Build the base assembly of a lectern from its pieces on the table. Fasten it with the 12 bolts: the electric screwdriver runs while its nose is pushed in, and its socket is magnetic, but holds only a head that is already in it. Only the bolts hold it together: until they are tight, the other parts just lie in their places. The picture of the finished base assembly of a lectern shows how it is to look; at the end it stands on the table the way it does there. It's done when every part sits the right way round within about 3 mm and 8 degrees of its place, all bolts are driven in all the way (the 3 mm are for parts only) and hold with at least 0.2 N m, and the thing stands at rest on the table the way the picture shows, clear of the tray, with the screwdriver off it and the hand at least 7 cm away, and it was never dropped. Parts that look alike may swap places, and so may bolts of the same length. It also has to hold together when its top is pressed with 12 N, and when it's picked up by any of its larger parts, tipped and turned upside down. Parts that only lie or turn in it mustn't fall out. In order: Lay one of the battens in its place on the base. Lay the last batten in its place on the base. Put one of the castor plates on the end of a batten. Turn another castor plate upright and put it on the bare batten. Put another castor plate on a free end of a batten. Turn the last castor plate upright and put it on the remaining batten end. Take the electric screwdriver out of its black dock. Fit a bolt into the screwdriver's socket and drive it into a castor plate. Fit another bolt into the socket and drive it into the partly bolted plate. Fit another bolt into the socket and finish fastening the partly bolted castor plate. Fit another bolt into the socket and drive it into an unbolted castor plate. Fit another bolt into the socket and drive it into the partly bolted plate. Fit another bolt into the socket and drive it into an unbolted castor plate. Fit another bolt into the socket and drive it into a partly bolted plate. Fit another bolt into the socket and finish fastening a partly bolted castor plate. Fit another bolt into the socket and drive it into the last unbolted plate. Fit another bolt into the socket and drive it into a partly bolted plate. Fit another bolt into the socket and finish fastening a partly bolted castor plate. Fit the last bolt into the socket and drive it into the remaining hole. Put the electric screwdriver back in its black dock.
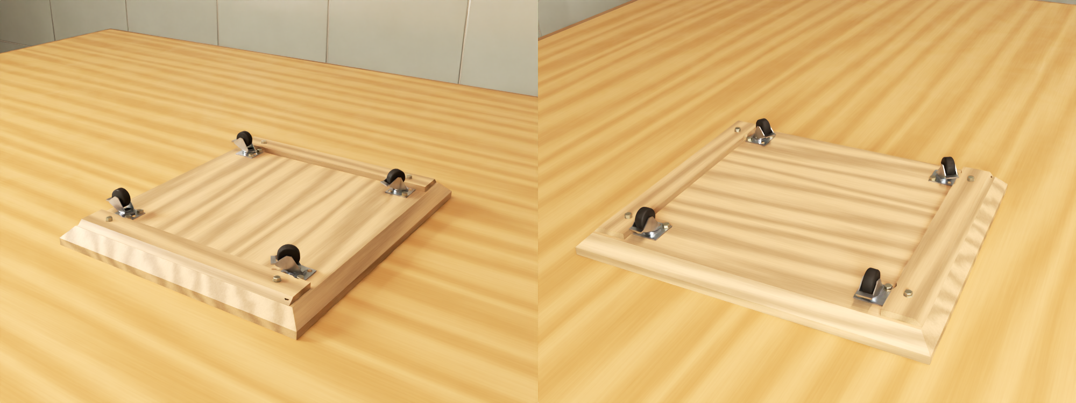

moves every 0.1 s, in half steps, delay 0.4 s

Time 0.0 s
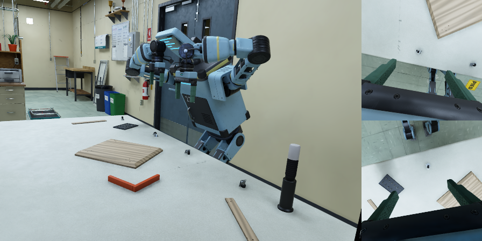C512 R467528639500600499555499417110e422505693 L509537553500600501444500583110e585477546

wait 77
R500502500 L500502500
Le498490498
R500502500 L500502500e498480498
Le496476498
Re500488508 Le496474496
R500502500e501484510 L500502500e494470496
Re501482512 Le494466498
Re503480514 Le492464498
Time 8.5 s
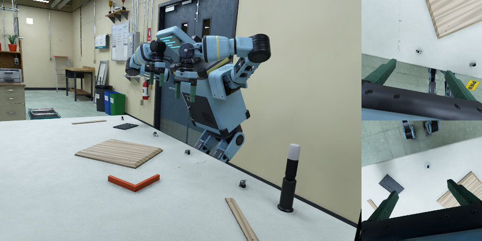C512 R467529639500600499555499417110e422504694 L509537553500600501444500583110e585473546

Re503478514 Le492464498
Re505478514 Le490464499
R500500500e505482512 Le490468501
Re505482512 L500498500e492470502
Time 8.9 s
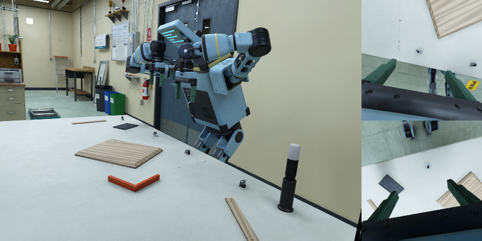C512 R467529639500600499555500417110e422500697 L509537553501600501444500583110e583466545

Le494478500
R500496500 L500496500
L500498500e498490500
hold
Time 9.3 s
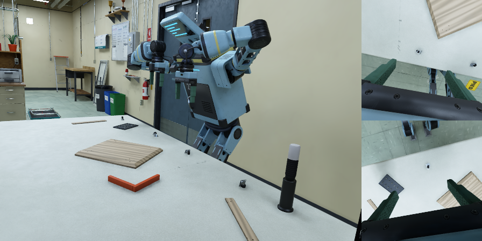C512 R467529639500600499555500417110e423495699 L509538554501600501444500583110e581459545

hold
hold
hold
hold
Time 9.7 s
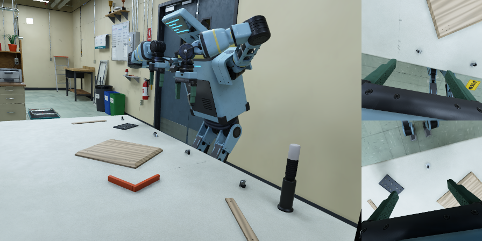C512 R467528639500600499555500417110e424493700 L509537553501600501444500583110e581456545

hold
hold
L502498498
R500500500 L504496494500498500500
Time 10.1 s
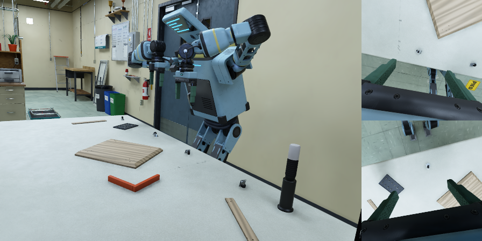C512 R467528639500600499555499417110e424493700 L509537554501600501444500583110e580456545

L505496490500494502500
L509494485500492504500
L513490481498492504500
L517490477498490502500e526502502
L519488475500486504500
L520488473500484506500
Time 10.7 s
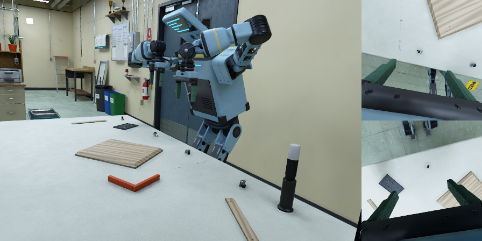C512 R467529639500600499555499417110e424493700 L510537552500600501442499581110e583457545

L524490470500484506500e540514504
L526490470502484506500
L526490470504482506500
L528492472504480508500e546526501
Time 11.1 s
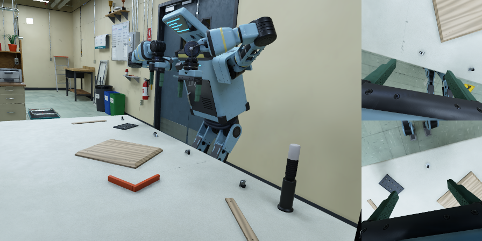C512 R467529639500600499555499417110e424493700 L513534547496600500435497576110e591459545

L529498474504480508500
L527500478506482508500
L525506482509482510500e542548501
L519506485511482509500
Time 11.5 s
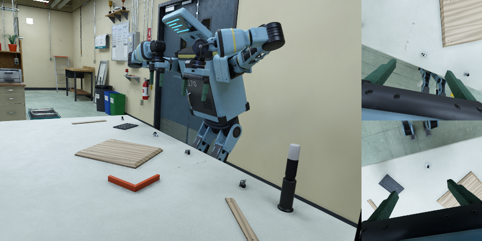C512 R467528639500600499555499417110e424493700 L519532540491600502426492567110e601464546

L513510489511484509500
L508514496513486509500
L500518502515488509500
L492520508515492511500e510574493
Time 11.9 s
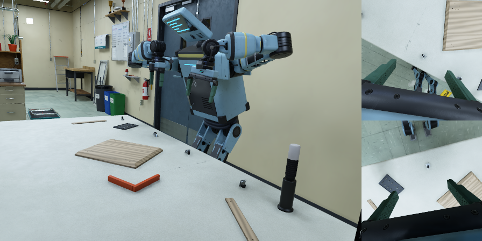C512 R467529639500600499555499417110e424493700 L525533536484598506418483555110e611474546

Re500500500 L485520513515494511500e500582492
L475518518515496509500
L465518524517500509500
L459508524514504507500e467566488
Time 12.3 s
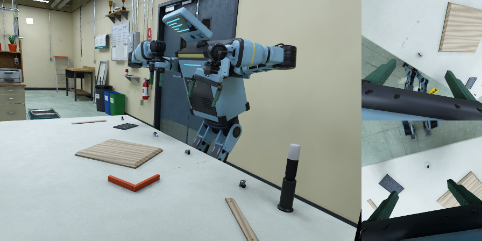C512 R467529639500600499555499417110e424493701 L526536536475596514415472544110e615489545

L458512529512506505500e457560487
L452506529508510504500e451548485
L452506529508512502500e445540485
L450500527506514502500e443528485
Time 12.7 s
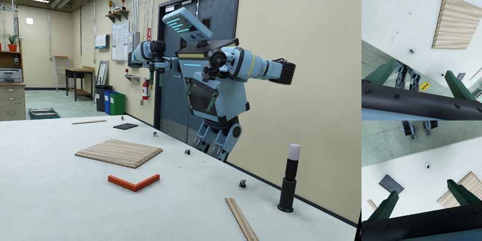C512 R467528639500600499555499417110e424493700 L519540540468592524417461539110e610505543

L452500527502514500500e441520487
L454498527500516498500e439512488
L454494527498518498500e437502488
L455492525496518496500e435498490
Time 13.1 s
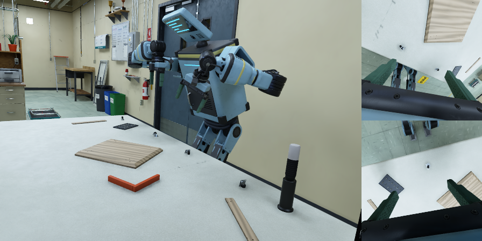C512 R467528639500600499555500417110e424493700 L509541546469589533421457543110e598514539

L457486523492516494500e435490492
L459486522490516495500e437482492
L461484520490516495500e440478494
L465482518488516495500e442474495
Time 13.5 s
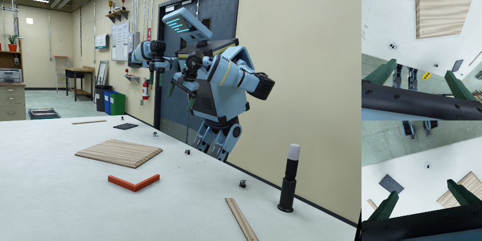C512 R467529639500600499555500417110e424493700 L499540552475590536426458553110e584515537

L469478516488516495500e446468497
L471480516486514493500e448466501
L473478512484512493500e452462503
L477478509484512493500e458462503
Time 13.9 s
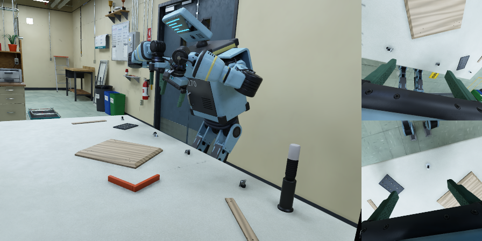C512 R467528639500600499555500417110e424493700 L490537556483593532432466565110e571510535

L480480507486510493500e462466504
L482476505486508495500e466464506
L484478505486508497500
L488482503486506495500e474468508
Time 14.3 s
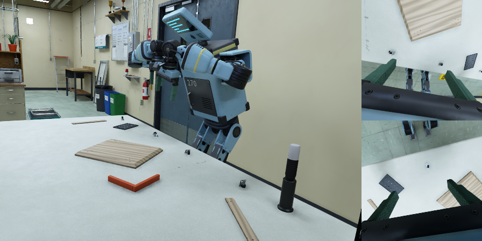C512 R467528639500600499555500417110e424494700 L484532559491597522438477575110e560502535

L488482501486504495500
L490482501488504497500e480470507
L494488500490504497500
L494486498492502498500e488478505
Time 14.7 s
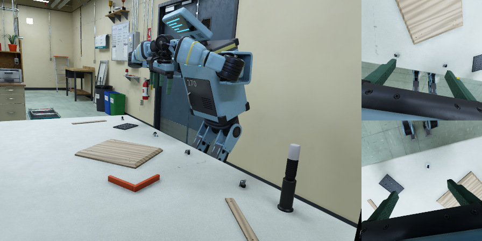C512 R467529639500600499555500417110e424493700 L480528560497599512442488581110e553495537

L496490498494502498500
L496494500496502498500
L498496500
hold
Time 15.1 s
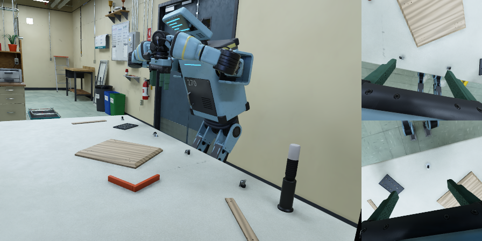C512 R467529639500600499555499417110e424493700 L478524560500600503444497583110e550490538

hold
hold
hold
hold
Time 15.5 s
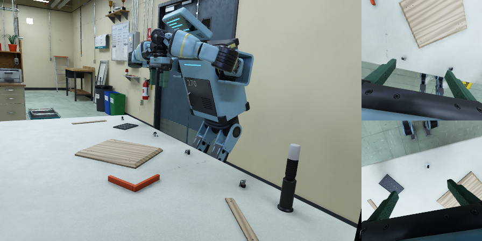C512 R467528639500600499555499417110e424493700 L477523560501600500445500583110e549489539

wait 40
R500498500
R496494502500502500500e498486506
R488494509500510500460e497476518
R477502515500522500460e494472534
R462512526500534500460e491480553
R444530537500546500460
R432540542500554500473
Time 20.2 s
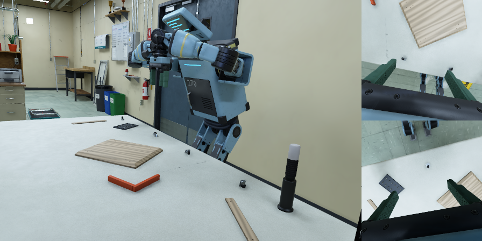C512 R466528639500600499554500416110e424491702 L478523560501600501445500583110e549489538

R429546546500560500500
R427546546500564500500
R425548547500564500500
R425548547500562500500
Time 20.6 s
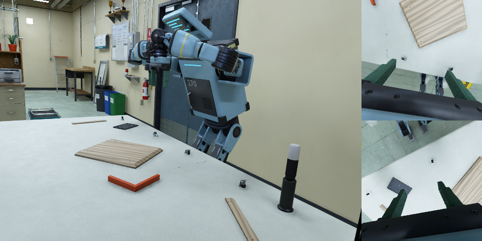C512 R456532645500600499527500404056e422491716 L478523560501600501445500583110e549489538

R425548547500562502500e508516568
R427550546500564502500
R425548547500564500500
R425548549500562500500
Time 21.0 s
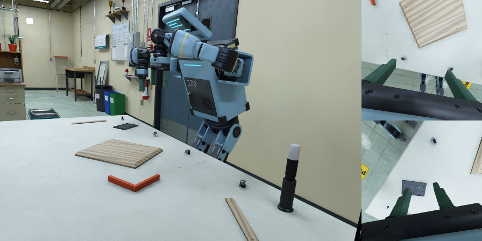C512 R440542656500600500480500402050e422497732 L478523560501600500445500583110e549489538

R427548548500562502500
R429548548500564500500
R429546548500564500500
R429546548500562502500
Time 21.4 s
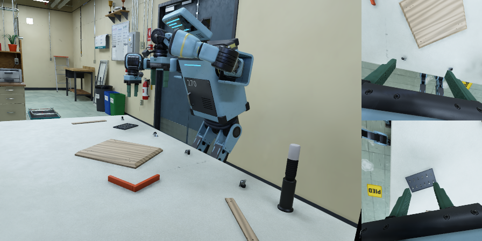C512 R423553666500600500437500423050e424501744 L478523560501600500445500583110e549489538

R427546548500562502500
R425548549500562500500
R425548547500562500500
R427548546500564502500
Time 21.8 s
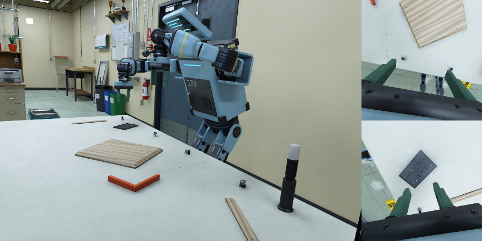C512 R407564676500600500408500461050e427505752 L478523560501600500445500583110e549489539

R429546546500564502500
R427546546500562502500
R425548547500562500500
R431546544500560500500
